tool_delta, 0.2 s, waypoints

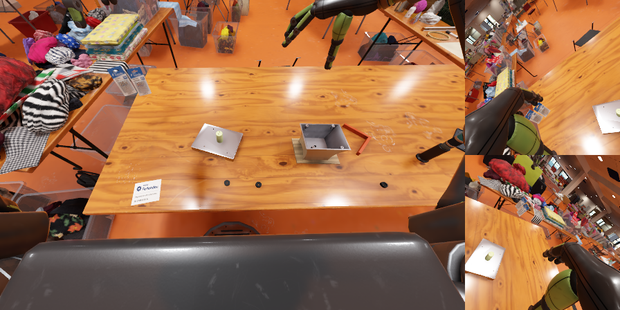R 184 192 412, -12 98 17, -82 -19 54, 96, tips 15 -12 123, 21 106 124, 4 106 125, -13 107 122, -28 104 102. L -254 100 381, 0 100 0, 2 0 -100, 96, tips 15 12 123, 23 -106 124, 6 -106 125, -10 -40 66, -21 -39 60. Base. Head -1 58. Camera 612, 0 85 52, 100 0 0

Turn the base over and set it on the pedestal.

R513489506511505495500t500500500i500500500m500500500r500500500l500500500 L500500500t500500500i499500500m500500500r500500500l500500500 B500500500
